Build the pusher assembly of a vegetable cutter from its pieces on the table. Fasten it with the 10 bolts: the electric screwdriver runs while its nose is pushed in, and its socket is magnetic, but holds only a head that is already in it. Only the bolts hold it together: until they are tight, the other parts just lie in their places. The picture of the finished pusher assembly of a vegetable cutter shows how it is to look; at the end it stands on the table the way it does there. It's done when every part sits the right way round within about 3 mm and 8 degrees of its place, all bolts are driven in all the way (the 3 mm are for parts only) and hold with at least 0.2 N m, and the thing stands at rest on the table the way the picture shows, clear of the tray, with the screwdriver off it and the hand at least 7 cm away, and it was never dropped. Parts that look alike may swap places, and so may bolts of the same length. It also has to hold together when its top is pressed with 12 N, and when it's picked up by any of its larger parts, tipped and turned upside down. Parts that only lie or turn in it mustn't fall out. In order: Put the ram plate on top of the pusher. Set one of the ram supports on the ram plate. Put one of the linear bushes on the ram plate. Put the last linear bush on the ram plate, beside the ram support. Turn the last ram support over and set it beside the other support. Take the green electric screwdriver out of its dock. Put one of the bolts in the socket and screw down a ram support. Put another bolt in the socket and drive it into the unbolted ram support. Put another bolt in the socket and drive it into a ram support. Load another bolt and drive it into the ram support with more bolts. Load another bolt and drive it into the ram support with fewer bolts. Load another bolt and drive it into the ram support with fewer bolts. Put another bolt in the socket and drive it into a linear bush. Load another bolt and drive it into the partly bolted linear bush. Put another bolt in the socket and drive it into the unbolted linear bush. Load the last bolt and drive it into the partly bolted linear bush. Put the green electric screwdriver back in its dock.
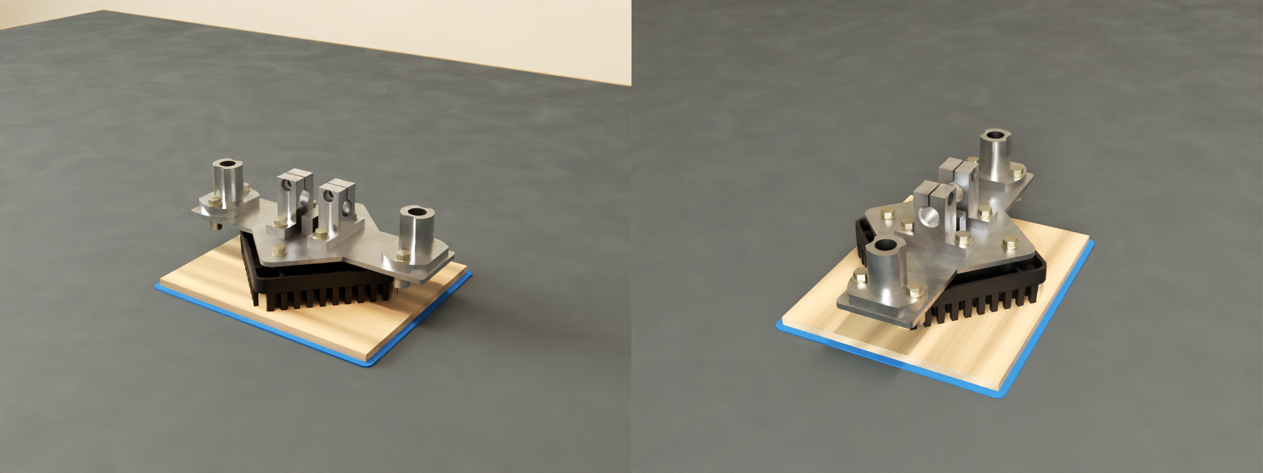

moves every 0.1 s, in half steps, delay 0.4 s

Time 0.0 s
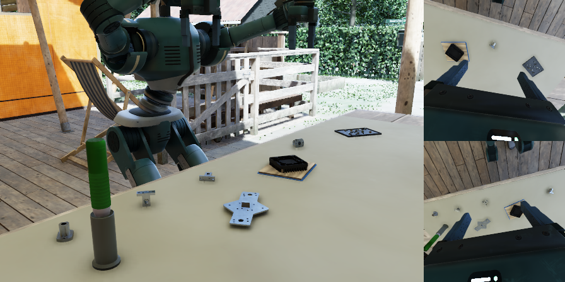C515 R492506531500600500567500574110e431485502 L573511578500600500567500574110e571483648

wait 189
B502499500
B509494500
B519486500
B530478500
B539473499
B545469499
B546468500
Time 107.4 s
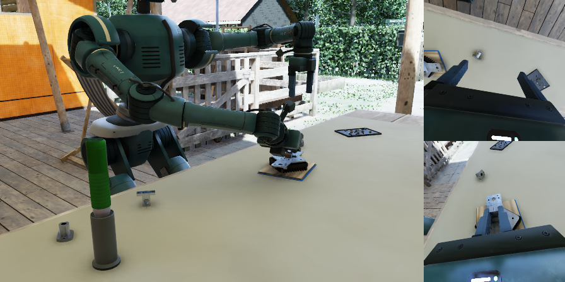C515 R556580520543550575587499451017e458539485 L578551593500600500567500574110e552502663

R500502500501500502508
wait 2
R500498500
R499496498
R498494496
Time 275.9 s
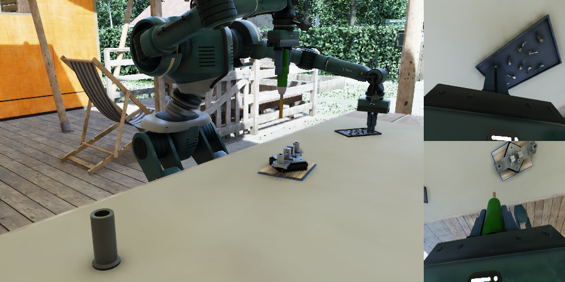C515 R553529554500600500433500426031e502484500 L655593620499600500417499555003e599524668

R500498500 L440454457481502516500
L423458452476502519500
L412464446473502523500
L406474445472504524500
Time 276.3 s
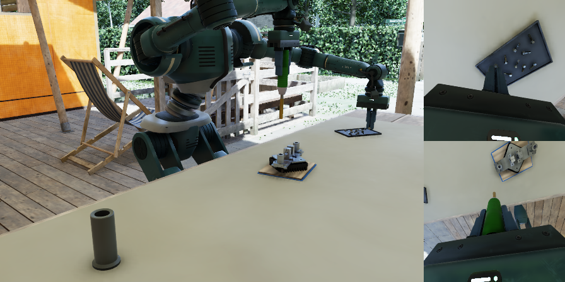C515 R554529554500600500433500426031e502484500 L653588619498600498417499555003e599522670

L406482440470504524500
L405486438470502524500
L406486440470502524500
L404486439470502524500
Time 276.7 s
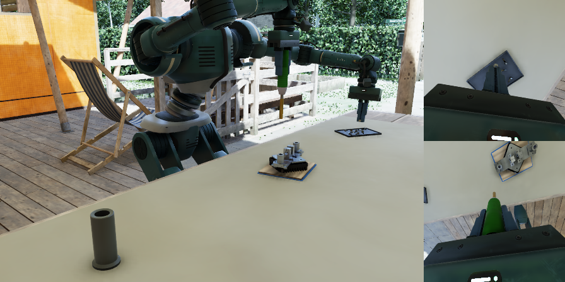C515 R554529554500600500433500426031e502484500 L638579609485597482418498557003e597520675

L401490438470502524500
L404492439470502524500
L408492439467502524500
L409494437467502524500e500516496
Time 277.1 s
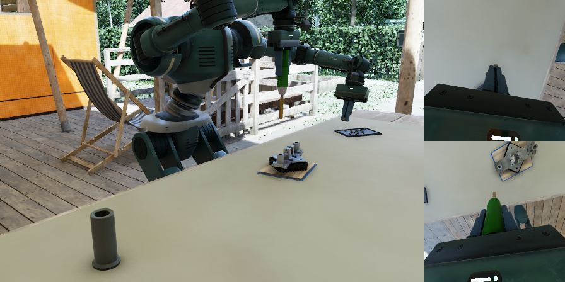C515 R554529553500600500433500426031e502484500 L618576596469588463420496559003e594520679

L406498436469502523500
L407496437469502523500
L407492442469502523500
L408488444469502523500
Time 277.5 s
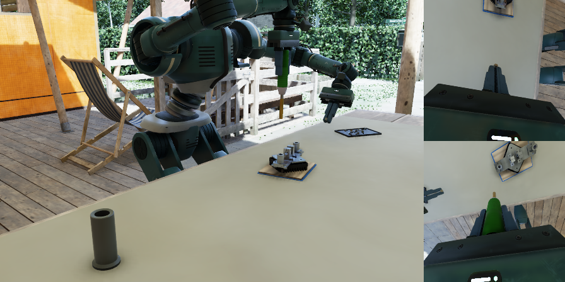C515 R554529554500600500433500426031e502484500 L598574583454571446421496562003e593522681

L406486445469500523500
L411488449472500521500
L423492454475500517500
L444496466481500512500
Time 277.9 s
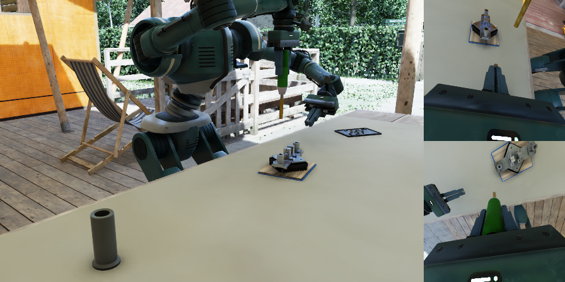C515 R554529554500600500433500426031e502484500 L578573570443548433423497564003e593529678

L465500480488500508500
L484502490494500505500
hold
hold
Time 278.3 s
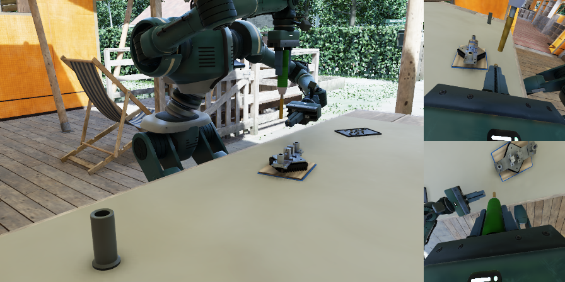C515 R554529554500600499433500426031e502484500 L560570559437525426424499564003e591540673

hold
hold
hold
hold
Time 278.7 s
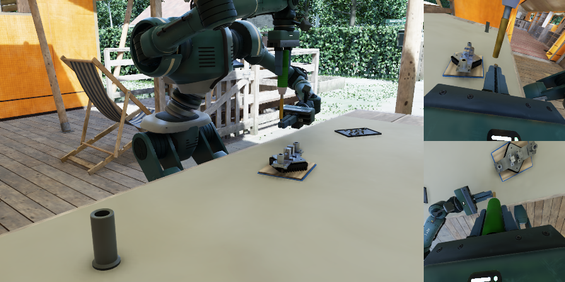C515 R554529554500600499433500426031e502484500 L555571556437518425424500564003e589545671

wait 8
R502500504
R504502507
R504504512
R505504513
R504504512
R503504510
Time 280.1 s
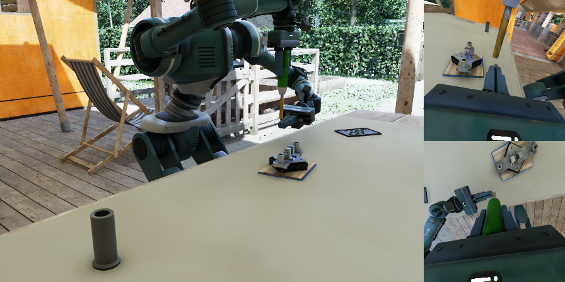C515 R554530554500600499433500426031e502484500 L555571556437518425424499564003e589545671

R500504504 L500498500
R500504500
R500504500
R500504500
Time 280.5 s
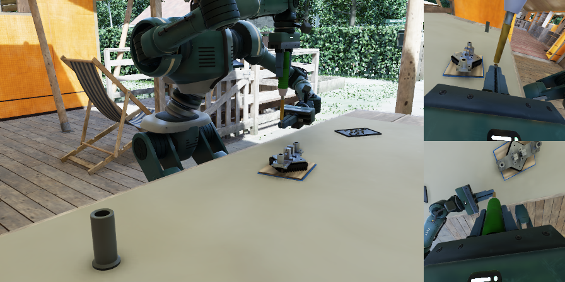C515 R555531556500600499433499426031e504484502 L555571556437518425424499564003e589545671

R500504500500472500500
R500502496500428500500
R500502496500400500500
R501504497500392500500
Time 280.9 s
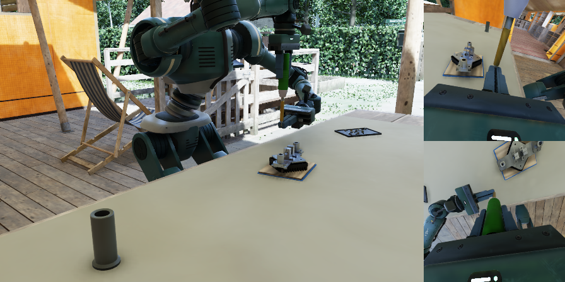C515 R555532557500600499433500426031e505485502 L555571556437518425424499564003e590545671

R500502500500392500500
R500502500500392500500
R499502498500446500500
R497504499500532500500
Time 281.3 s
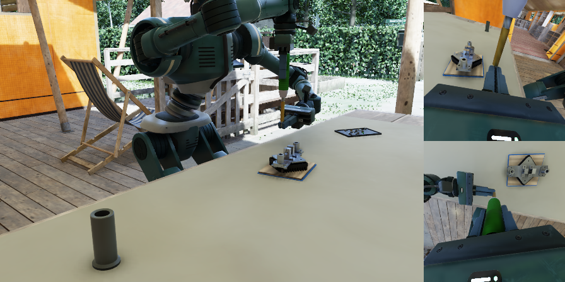C515 R555532556500600500480500402031e505488501 L555571556437518425423499564003e590545671

R497504499498590501500
R498504501498608501500
R499504503500612500500e496474505
R502504504500612500500
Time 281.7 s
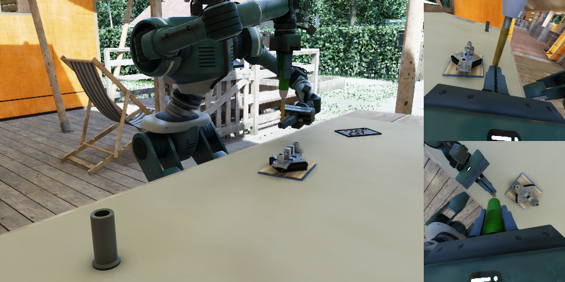C515 R555532556501600500531500405031e506491501 L555571556437518425424499564003e590545671

R501504502500584500500
R501504502500542500500
hold
hold
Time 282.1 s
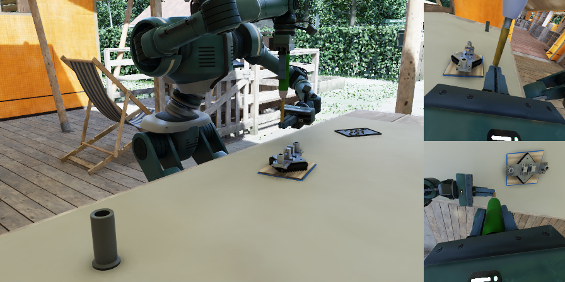C515 R555532556500600500457500410031e505487501 L555571556437518425424500564002e590545671

hold
R500504500500492500500
R501502497500452500500
R501500497500412500500
R501502497500394500500
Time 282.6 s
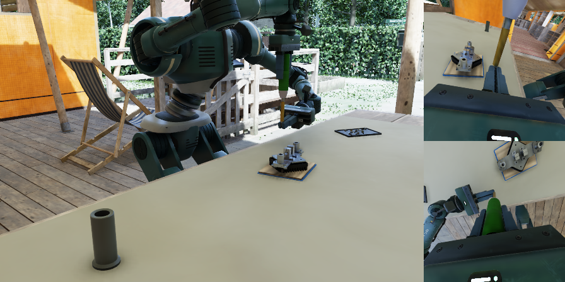C515 R555532556500600499434500425031e505485502 L555571556437518425424500564003e590545671

R500502500500392500500
R500502500499392498500
R499502498499390498500
R499502494500390500500
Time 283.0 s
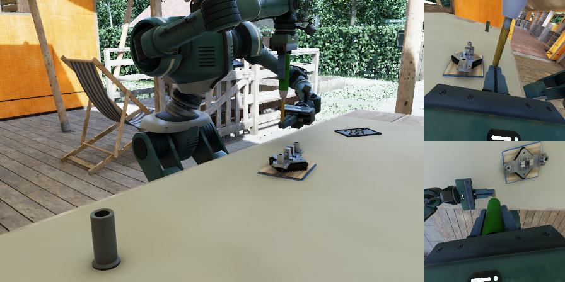C515 R555532556500600500462500408031e505487501 L555571556437518425423500564003e590545671

R501502493500410500500e496498497
R501504497500488500500e491474500
R499502503498566501500
R500502504498604501500
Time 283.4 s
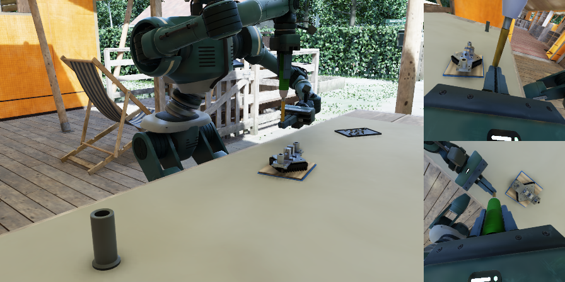C515 R555532556501600500539500408031e506491501 L555571556437518425423500564003e590545671

R498502505500610500500
R498502505500610500500
R497502504500610500500
R498504505500612500500
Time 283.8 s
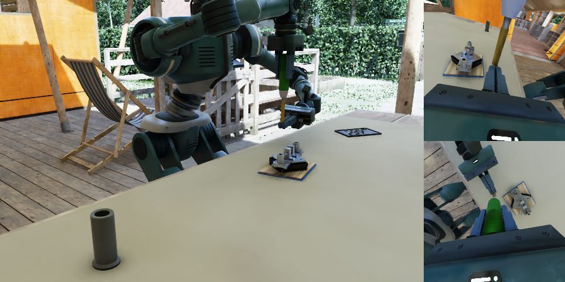C515 R555532555500600500552500414031e505488501 L555571556437518425424499564003e590545671

R500504504500602500500
R499502503500562500500
hold
hold
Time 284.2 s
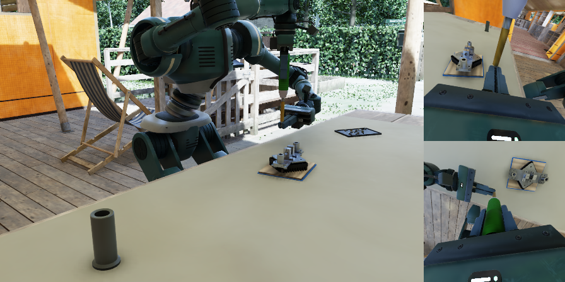C515 R555532556500600500475500403031e504483502 L555571556437519425424500565003e590545671

hold
hold
R500502500
R500500500
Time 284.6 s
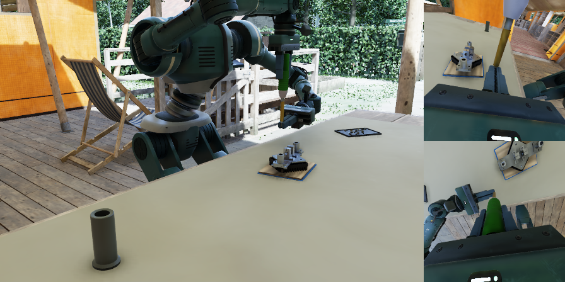C515 R555532557500600500433500425031e503480502 L555571556437518425424499565003e590545671

R500498500
R499492498
R498488496
R496488493
R497488490
R496490488
R496494488 L500502500
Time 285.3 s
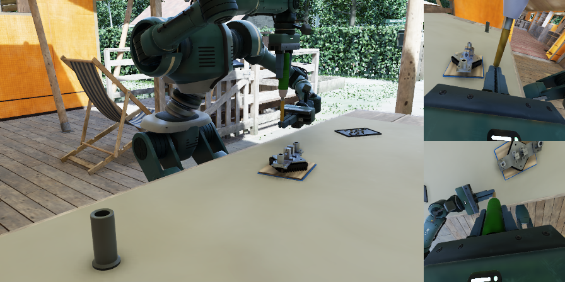C515 R555531556500600500434500425031e503480502 L555570556437518425424500564003e590545671

R495496491
hold
hold
hold
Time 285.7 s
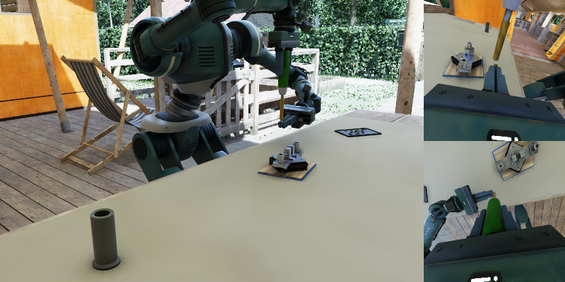C515 R554530554500600500433500425031e502480501 L555570556437518425424500564003e589545671

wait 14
R502500504
R504502507
R506502512
R507504514
R506504512
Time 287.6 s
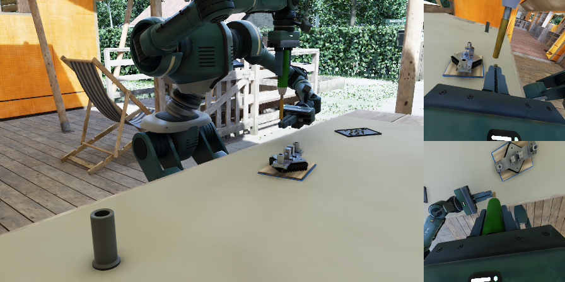C515 R554529553500600500434500425031e501480500 L555570556437518425424499564003e589545671

R504504507
R500504504
R498504501
R500504500
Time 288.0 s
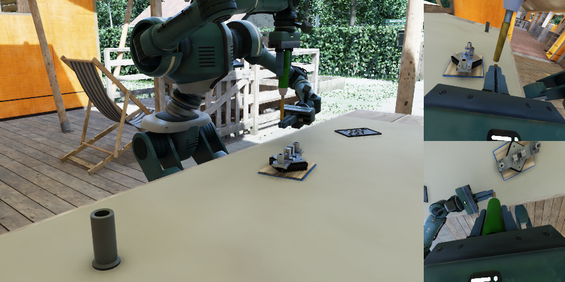C515 R555530556500600500434500425031e503480502 L555570556437518425424499564003e589545671

R499502498
R499502498500470500500
R500502496500426500500
R500502496500398500500
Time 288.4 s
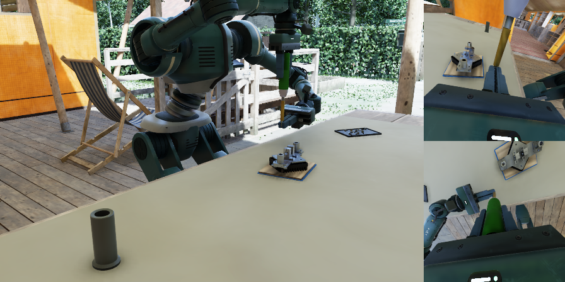C515 R555532557500600500434500425031e503480503 L555570556437518425424499564003e589545671

R501500497499392498500
R501498497499390498500
R502498499499394498500
R500498500499454498500
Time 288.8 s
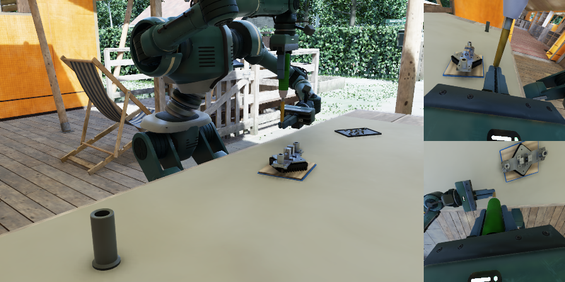C515 R555532556500600500454500411031e504482502 L555571556437518425423500564003e589545671

R500498500499540498500e494484501
R500498500499594498500 L498500501
R503498501499608498500
R501500502497610499500
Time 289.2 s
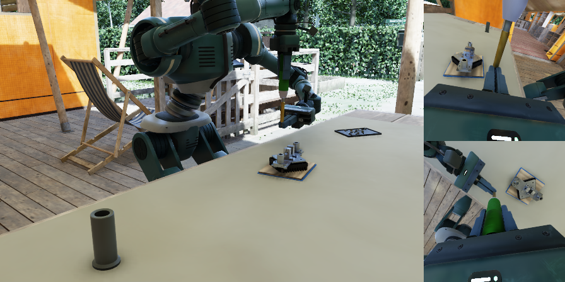C515 R555533556499600500531500405031e505488501 L555570556437518425423499564002e589545671

R501500502497608499500
R500500500497578499500
R500498500497534499500
hold
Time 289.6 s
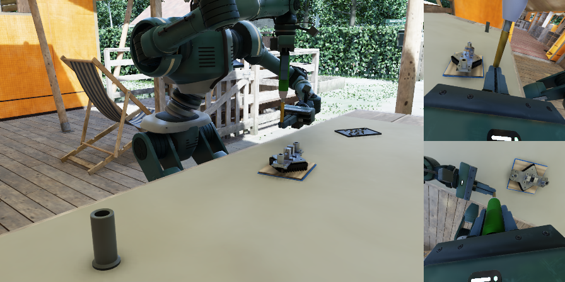C515 R555533556499600501482501402031e504484501 L555571556437518425423499564002e589545671

hold
R499500498499500498500
hold
hold
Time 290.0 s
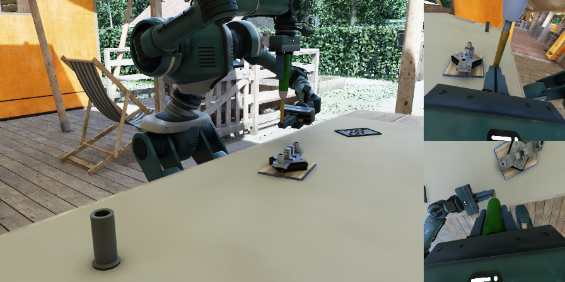C515 R555533557499600500433500426031e503481502 L555571556437518425423499564003e590545671

hold
hold
hold
hold
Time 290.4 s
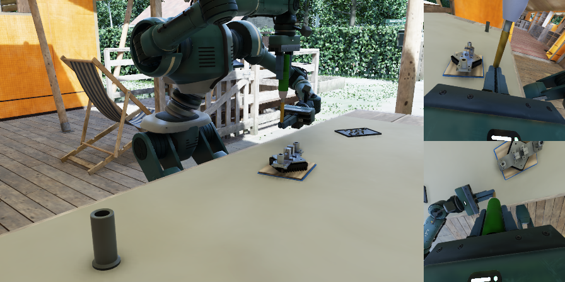C515 R555533557500600500433500426031e503481502 L555571556437518425423499564003e590545671

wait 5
L500500500500500500514
L500500500500500500508
hold
hold
L501500502
R501496502 L505500504
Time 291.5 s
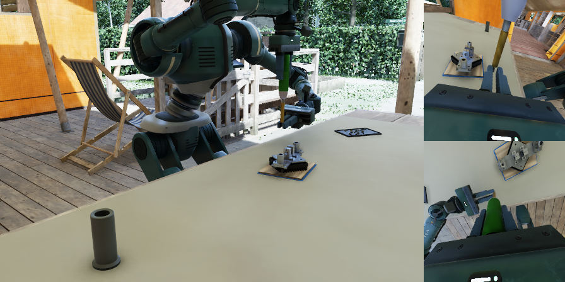C515 R555533556500600500433500426031e503481502 L555571556437518425423499564013e590545671

R502494499 L510502511
R498492487 L523502522507500501500
R492492475 L534504532517498503500
R485496458 L552506541533492508500
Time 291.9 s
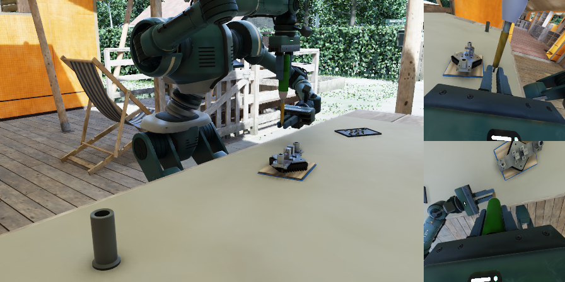C515 R555533557500600500433500426031e503481502 L555571556437518425423499564011e590545671

R481498440 L564510550548488511500
R480500425 L577510557561482514500
R478502417 L584510563571474515500
R476504418 L586508566573468514500
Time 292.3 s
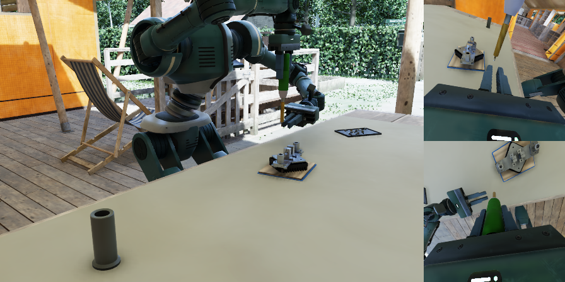C515 R554532553500600500433500426031e502480501 L561571561437524426423493563011e590541674

R476504422 L582508568572462513500
R480510430 L582510568571458511500
R486518442 L584512567569454507500
R490526458 L585512569565450505500
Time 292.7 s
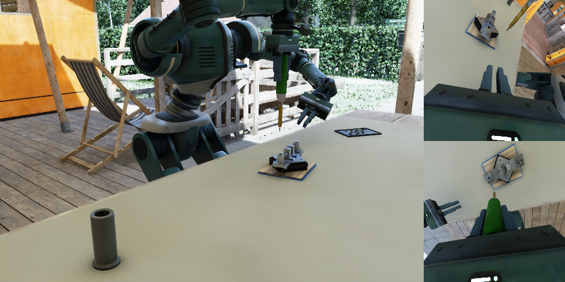C515 R550533537500600500433500426031e492483492 L577573574445550434417460539011e592527680

R493528474 L587510572563446499500
R496522488 L588510574558442495500
R498516496 L588512574556438491500
R498508501 L587518572553436489500
